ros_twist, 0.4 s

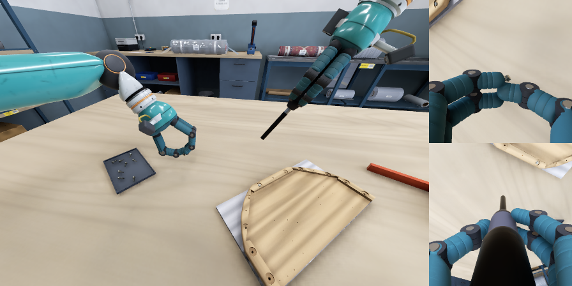R 532 -101 200, -1 42 -91, -93 34 16, 19, tips 0 -17 144, 12 19 146, -12 18 146. L 468 148 52, 2 -56 -83, -29 79 -54, 0, tips 0 5 128, 12 -4 130, -12 -4 130. Base. Head 12 36. Camera 194 18 299, 79 16 -59, 20 -98 0

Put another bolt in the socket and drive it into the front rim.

right_twist: {linear: {x: 0.000, y: 0.000, z: 0.000}, angular: {x: 0.00, y: 0.00, z: 0.00}}
right_gripper: {position: 0.004}
right_thumb: {thumb_x: 0.000, thumb_y: 0.000, thumb_z: 0.000}
right_index: {index_x: 0.000, index_y: 0.000, index_z: 0.000}
right_middle: {middle_x: 0.000, middle_y: 0.000, middle_z: 0.000}
left_twist: {linear: {x: 0.034, y: -0.113, z: 0.012}, angular: {x: -0.48, y: 0.98, z: 1.18}}
left_gripper: {position: 0.000}
left_thumb: {thumb_x: 0.000, thumb_y: 0.000, thumb_z: 0.000}
left_index: {index_x: 0.000, index_y: 0.000, index_z: 0.000}
left_middle: {middle_x: 0.000, middle_y: 0.000, middle_z: 0.000}
cmd_vel: {linear: {x: 0.000, y: 0.000}, angular: {z: 0.000}}
head: {pan: 0.00, tilt: 0.00}
